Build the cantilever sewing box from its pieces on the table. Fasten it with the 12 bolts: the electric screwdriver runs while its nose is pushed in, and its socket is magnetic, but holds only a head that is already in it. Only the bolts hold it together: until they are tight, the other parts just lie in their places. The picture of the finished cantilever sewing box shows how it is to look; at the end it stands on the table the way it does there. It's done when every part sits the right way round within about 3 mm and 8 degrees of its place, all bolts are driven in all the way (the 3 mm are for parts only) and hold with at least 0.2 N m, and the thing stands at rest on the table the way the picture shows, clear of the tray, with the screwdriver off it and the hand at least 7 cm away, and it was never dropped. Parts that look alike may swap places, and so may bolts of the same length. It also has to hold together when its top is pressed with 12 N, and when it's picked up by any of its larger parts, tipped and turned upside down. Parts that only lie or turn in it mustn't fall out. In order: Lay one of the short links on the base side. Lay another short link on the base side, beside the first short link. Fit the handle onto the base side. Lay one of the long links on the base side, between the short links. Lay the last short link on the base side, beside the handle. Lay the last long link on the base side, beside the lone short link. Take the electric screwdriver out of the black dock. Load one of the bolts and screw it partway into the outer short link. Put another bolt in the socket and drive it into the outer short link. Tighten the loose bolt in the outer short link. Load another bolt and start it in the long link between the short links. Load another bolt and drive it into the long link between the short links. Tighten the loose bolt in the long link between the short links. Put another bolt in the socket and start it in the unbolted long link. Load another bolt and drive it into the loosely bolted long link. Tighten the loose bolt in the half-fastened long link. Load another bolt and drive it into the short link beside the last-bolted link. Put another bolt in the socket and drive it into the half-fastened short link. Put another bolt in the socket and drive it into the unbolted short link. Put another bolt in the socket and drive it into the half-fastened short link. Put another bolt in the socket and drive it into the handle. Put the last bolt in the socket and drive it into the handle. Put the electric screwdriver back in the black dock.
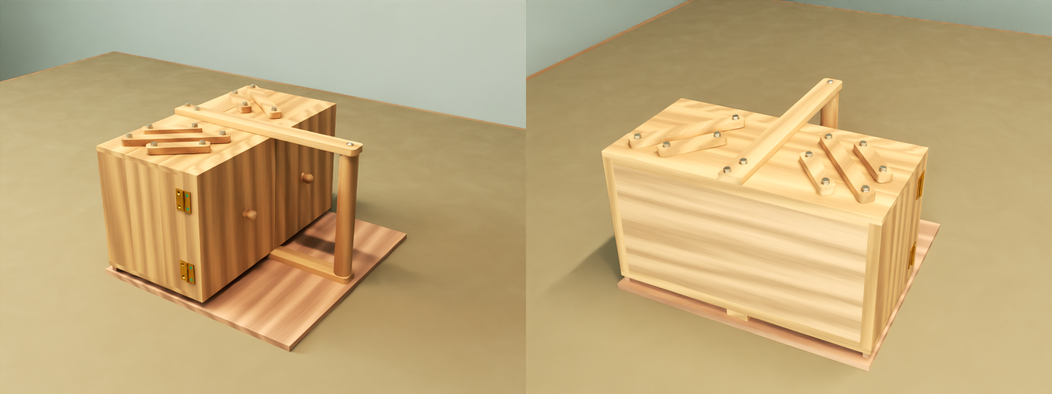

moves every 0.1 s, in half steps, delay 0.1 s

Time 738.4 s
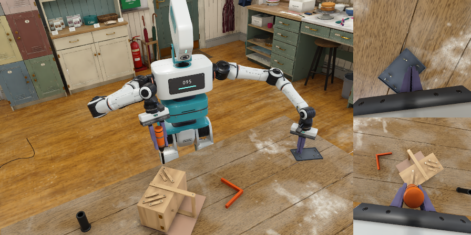C532 R470696498513596476411500454037e394659535 L657769559500600500417500556002e630677625

R501504501
hold
R500498500
hold
hold
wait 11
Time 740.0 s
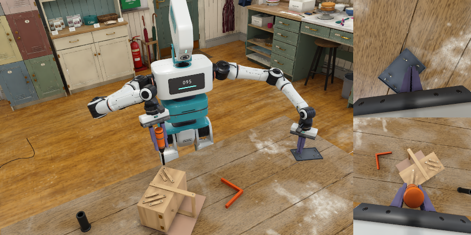C532 R470696498513596476411500454037e394659535 L657769559500600500417500556002e630677625

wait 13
R499500501
R498512504
R497522505
R498524504
R499520501
R500512500
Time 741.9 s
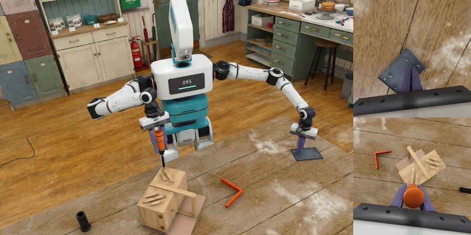C532 R469702498513596476411500454037e393662536 L657769559500600500417500556002e630677625

R500506500
R500504500
R500506500
R501506501
R500510500
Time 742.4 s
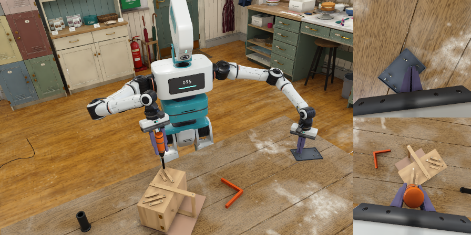C532 R469703498513596476411500454037e392662536 L657769559500600500417500556002e630677625

R500510500
hold
hold
hold
hold
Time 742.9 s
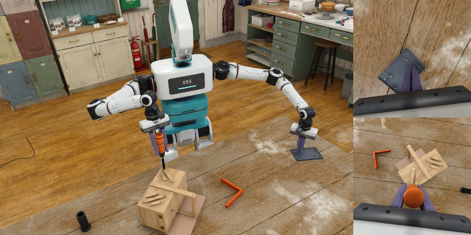C532 R469704498513596476411501454037e392663536 L657769559500600500417500556002e630677625

hold
R499506501
R499508501
R500510500
R500512500
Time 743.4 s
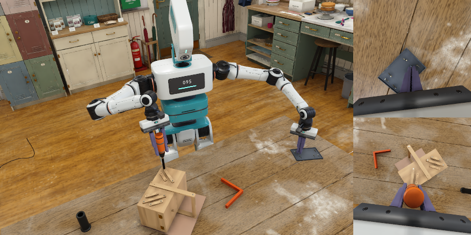C532 R469704498513596476411500454037e392663536 L657769559500600500417500556002e630677625

hold
R499512501
hold
R500512500
R500512500
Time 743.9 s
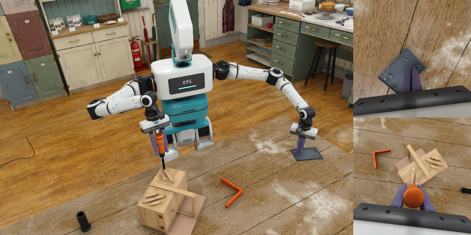C532 R469705498513596476411500454037e392663536 L657769559500600500417500556002e630677625

R500514500
hold
hold
hold
hold
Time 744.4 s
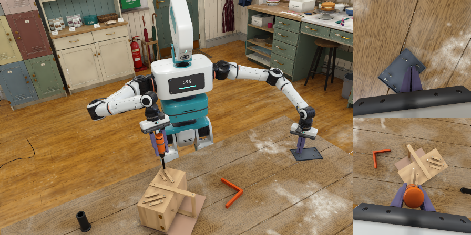C532 R469705498513596476411500454037e392663536 L657769559500600500417500556002e630677625

R499514501
hold
hold
R500514500
hold
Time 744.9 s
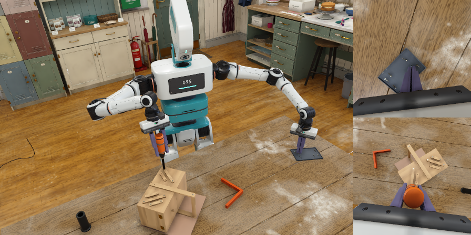C532 R469705498513596476411500454037e392663536 L657769559500600500417500556002e630677625

hold
hold
hold
hold
Re507536496
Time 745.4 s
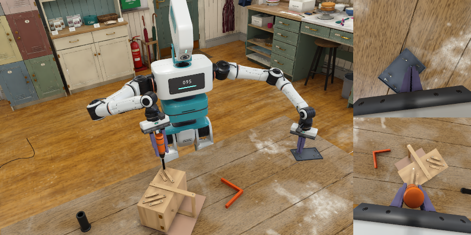C532 R469705498513596476411500454037e392663536 L657769559500600500417500556002e630677625

R499514501
hold
hold
hold
hold
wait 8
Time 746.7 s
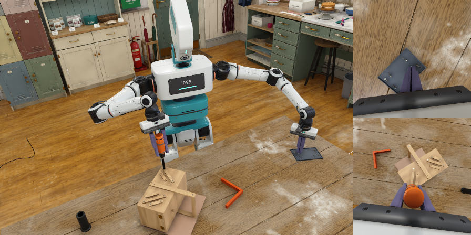C532 R469706498513596475411500454037e393667536 L657769559500600500417500556002e630678626

hold
hold
hold
hold
hold
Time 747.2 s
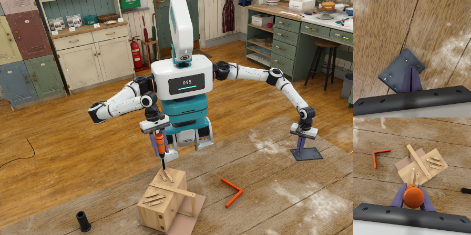C532 R469706498513596475411500454037e393667536 L657769559500600500417500556002e630678626

hold
hold
hold
hold
hold
hold
hold
hold
R500514500
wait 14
R499510501 L500494500
R499498501 L500476500
R500484500 L490460495500502503500
R500474500 L465456488501504507500
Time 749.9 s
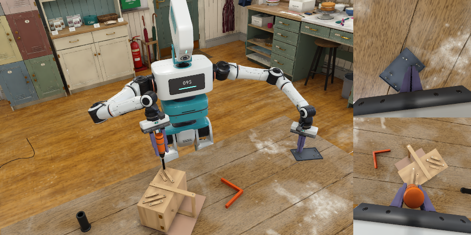C532 R469704498513596476411500454037e393667535 L656764559499600500417499556002e631676627

R507464502503502497500 L439464482501508510500
R529468506508508491500 L419474478502510514500
R550484509514512482500 L407480473502512517500
R569508508521516476500 L402484472500512518500
R580524509524518473500 L402484472500512518500
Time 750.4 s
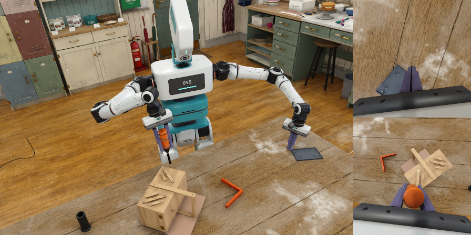C532 R479700500523596485408516463037e399666532 L634757553487599502424489564002e631676625

R583528509527518473500 L401484473499512520500
R582528510527518473500 L401486473499512520500e496504474
R583530512530520473500 L401486473499512520500
R584530511531520475500 L398484473499512520500
R584528511533518476500 L397484474498512518500
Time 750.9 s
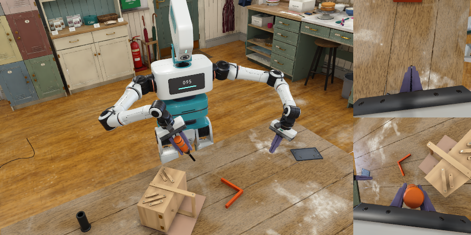C532 R502708503544589506411545489037e408676528 L607752545470595503435477572002e629678618

R583524512532516479500 L398482473498512518500
R583524515534514481500 L399480474498512518500
R581526513532514482500 L401480476496512520500
R580528512529514485500 L402482475496512520500
R573526516525510486500 L407482473496510520500
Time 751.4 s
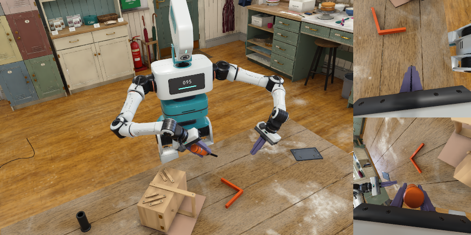C532 R525716506561575525421558517037e422686526 L579747538454589505449469580002e626683608

R557526519516506491500 L414484475496508517500
R540524521509504495500 L422486478495508515500e485508468
R526518517 L433486485496508514500
R513510512 L450490489498504510500
R505504506 L466494492498502507500
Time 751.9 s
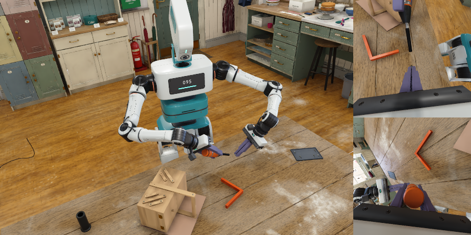C532 R536722511565570530424560525037e427691527 L559743532443582506459465584002e622686599

R501500501 L480496496498502504500
L490498498
hold
hold
hold
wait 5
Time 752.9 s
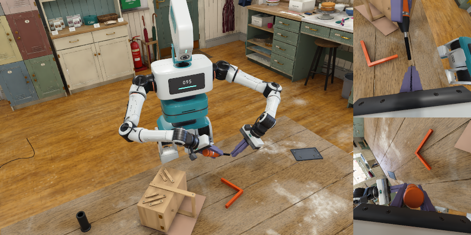C532 R536723511565570530424560525037e428691527 L556743531442581506460465585002e621686599

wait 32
L499498496
L494494490
L490490485
L489488488
L491490492
L492490494
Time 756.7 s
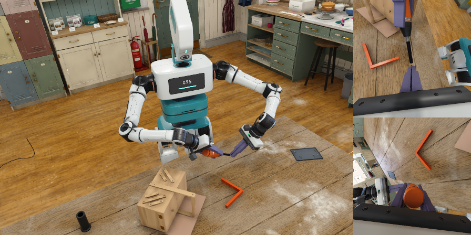C532 R536723511565570530424560525037e428691527 L554740529442581506460465585002e620686595

L493492495
L495492497
L495494497
L495496497499500501500
hold
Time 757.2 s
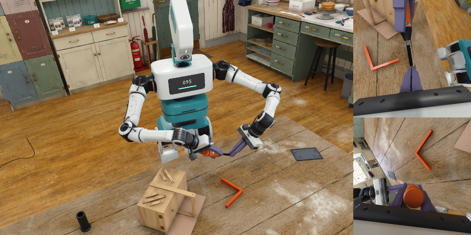C532 R536722510565570530424560525037e427691527 L553739528442581507460465585002e619686594

hold
L499496499
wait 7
L495496497
L489494494
L488490492
L488490492
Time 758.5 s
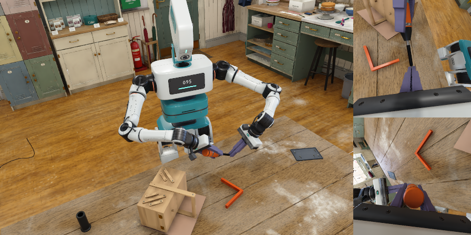C532 R535722510565570530424560525037e427691527 L553739527443582507460465585002e619686593

L493494495
L503500503
L504500504
hold
hold
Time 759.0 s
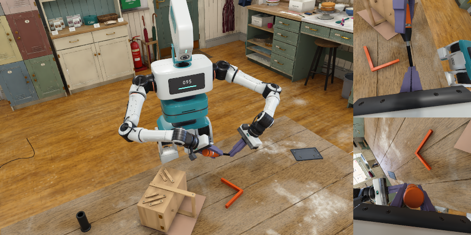C532 R536722511565570530424560525037e427691527 L553739528442581506460465585001e619686594

hold
hold
hold
hold
hold
hold
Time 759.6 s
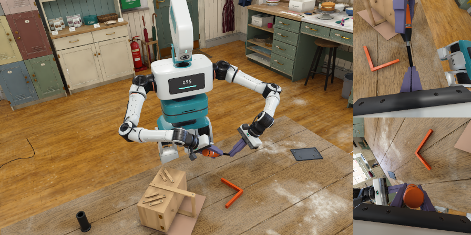C532 R536722511565570530424560525037e427691527 L553739528442581506460465585001e619686594

hold
hold
hold
hold
hold
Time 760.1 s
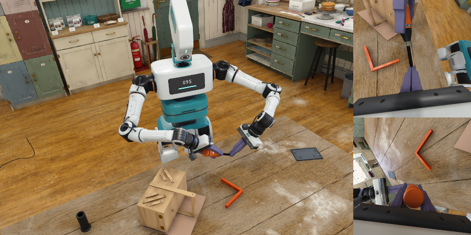C532 R536722511565570530424560525037e427691527 L553738528442581506460465585001e619686594

hold
hold
hold
hold
hold
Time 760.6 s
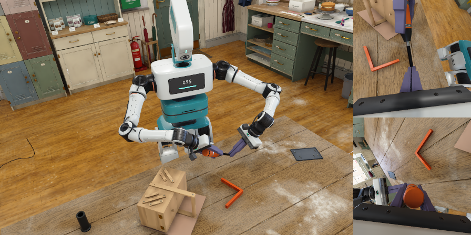C532 R536722511565570530424560525037e427691527 L553738528442581506460465585002e619686594

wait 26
L499500499500500500518
hold
hold
hold
hold
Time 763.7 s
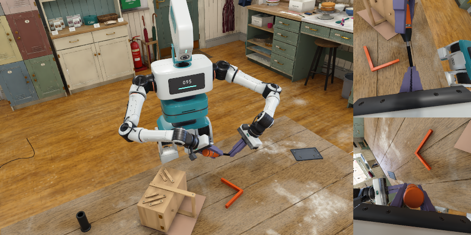C532 R536723511565570530424560525037e428691527 L553738527442581506460465585020e619686594

hold
L508502506
L525504516
L541506522503494500500
L555510523513482497500
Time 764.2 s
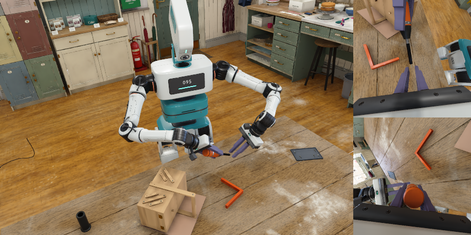C532 R536723511565570530424560525037e428691527 L557739530442581506459464584020e621685598

R496492498499500501500 L560510519520470493500
R490476495493498504500 L557508516526460490500
R479456492483494507500 L554508516529456488500
R468438488475492511500 L554508513529454488500
R456430483472490514500 L555506510528454489500
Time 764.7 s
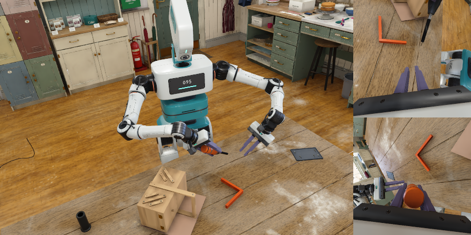C532 R532714509560576523420558515037e426684525 L573742534447585505429453552020e625682605

R443436475471486515500 L555504510528452489500
R432446469469484517500 L554506513528452489500
R423458462469484519500 L554506513526452487500
R416468457469484519500 L553506512525452489500
R410480457472484520500 L553508512525450489500
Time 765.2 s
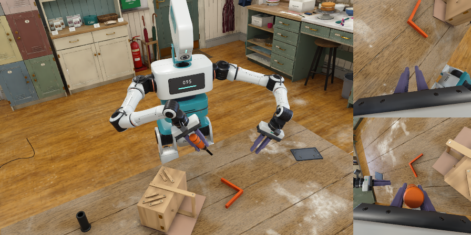C532 R512701500544589506411545487037e419670524 L589744538454589505411454501020e628679610

R410484457472486520500 L553508512525450489500
R412484455473486521500 L554508513522450489500
R412482455476484524500 L556508515522450489500
R409482458477484523500 L553508514520450490500
R412482461477484523500 L554508513520450490503
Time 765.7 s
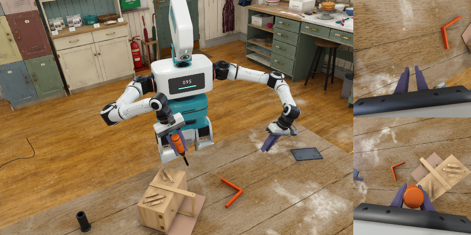C532 R488697488526596488408520466037e409664527 L604746541461592504420468450020e629677614

R418480466479486521500 L556508512519450488500
R432484472483488520500 L556506512519448488500
R452500479489490515500 L556506512518448490500
R472514487494494508500 L556506512518448490503
R488520495 L555506510516448488496
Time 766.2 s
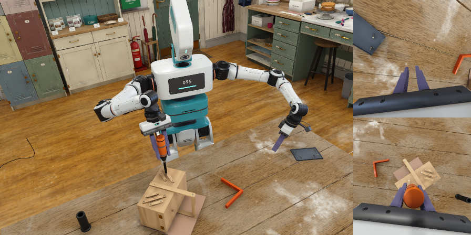C532 R472696480513596477411501454037e403661530 L620748545468595503452487413023e630675617

R499516501499500501500 L553506512515448490500e504488507
L554508513515448490500
L556506515515446490505
R500496500 L553506514512446489500
L554506513512446489500
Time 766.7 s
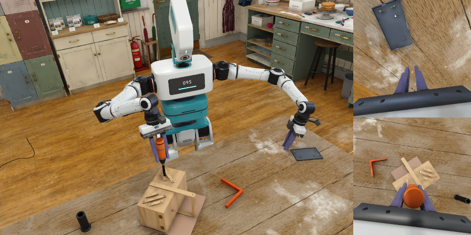C532 R471698480512596476411500454037e402663530 L635750549476597502501502400018e630673619

L556508515512446489500
L554506513510446491500
L552504513509446492500
L553504512508446491500
L556504512509446489500
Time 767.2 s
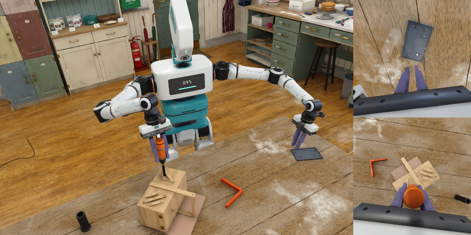C532 R471698480512596476411500454037e402663530 L650751553484599501552510415018e631673620

L556504512508446491500
L555506510505446490500
L556506512505446490500
L556506512505446490500
L556506512503446489500
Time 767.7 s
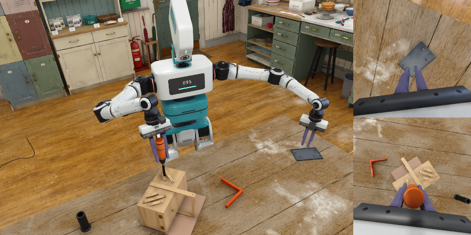C532 R471698480512596476411500454037e402663530 L665753557491600501588508454018e630674618

L553508512502446490500
L549510513500448492500
L546514513500452492500
L541522509502458493500
L528532507502472496500
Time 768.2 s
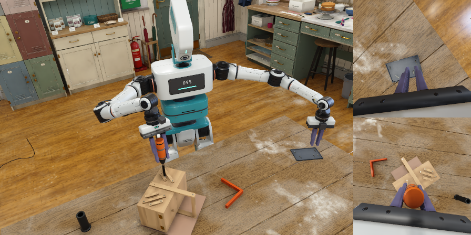C532 R471698481512596476411500454037e402663530 L678756560499600500600501500018e629675614

L517538504500484497500
L507532502
L501520501
L500508500
hold
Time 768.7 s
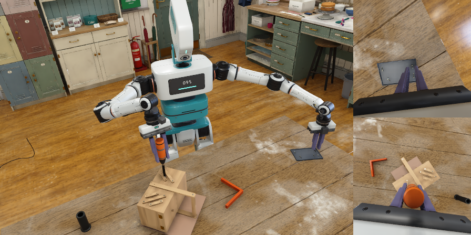C532 R471698480512596476411500454037e402663530 L680763560500600500600500507018e628679611

hold
L501500501
hold
hold
hold
L500500500
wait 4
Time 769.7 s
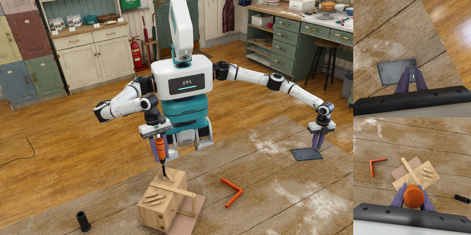C532 R471698480512596476411500454037e402663530 L680763560500600500600500507018e628679611

hold
hold
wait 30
R500502503
R500508506
R498510504
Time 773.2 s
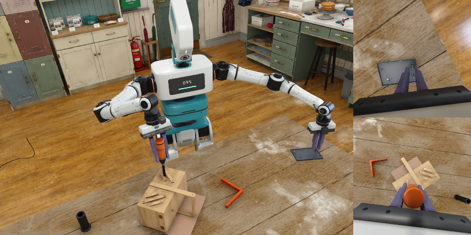C532 R471699481512596476411500454037e402663530 L680763560500600500600500507018e628679611

R499508501
R500506500
R500504500
R500502500
R500500500
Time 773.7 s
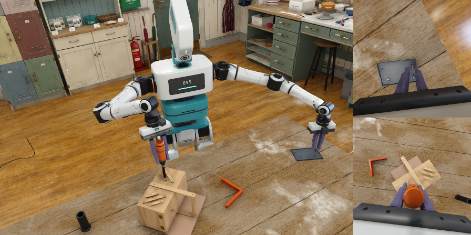C532 R471701481512596476411500454037e401664530 L680763560500600500600500507018e628679611

R500502500
hold
R500500503
hold
hold
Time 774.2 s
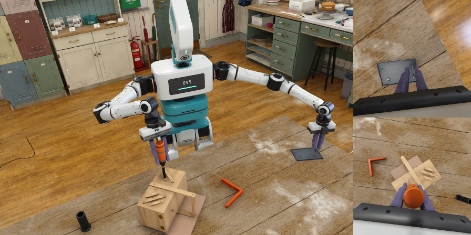C532 R471702481512596476411500454037e401665531 L680763560500600500600500507018e628679611

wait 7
R500498500
hold
R500500500
hold
R499500501
hold
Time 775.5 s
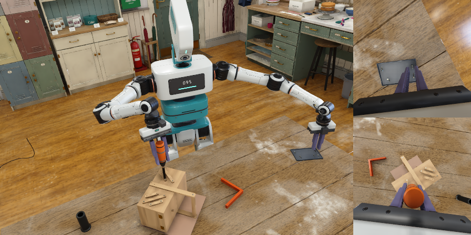C532 R471703481512596476411500454037e401665531 L680763560500600500600500507018e628679611

R500500500
R500502500
hold
hold
hold
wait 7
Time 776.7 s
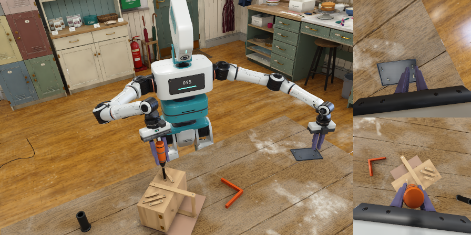C532 R471703481512596476411500454037e400665531 L680763560500600500600500507018e628679611

R500496500
R501494501
R501494501
R501496501
R500498500
hold
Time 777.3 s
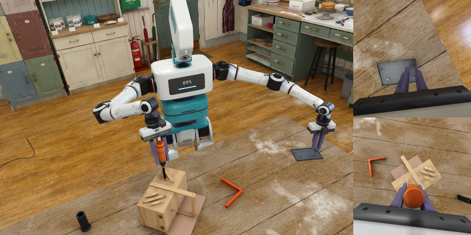C532 R471703481512596476411500454037e401665531 L680763560500600500600500507018e628679611

R500500500
R500502500
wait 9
R500504500
R500508500
R500510500
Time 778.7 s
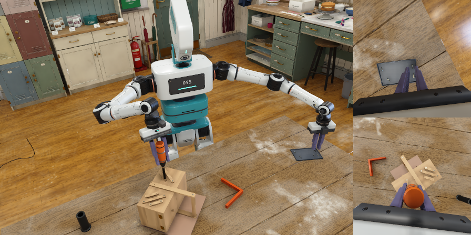C532 R471703481512596476411500454037e400665531 L680763561500600500600500507018e628679611

R500510500
R500512500
hold
R499512499
hold
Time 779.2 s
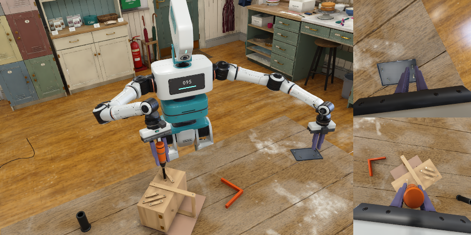C532 R471704481512596476411500454037e400666531 L680763561500600500600500507018e628679611

R499512499
R500512500
hold
R500514500
hold
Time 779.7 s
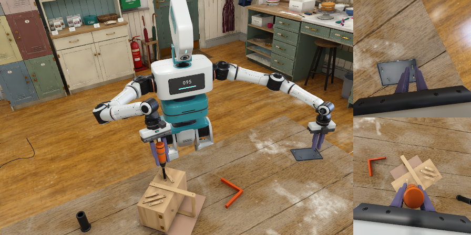C532 R471704481512596475411500454037e400666531 L680763561500600500600500507018e628679611

hold
hold
hold
hold
hold
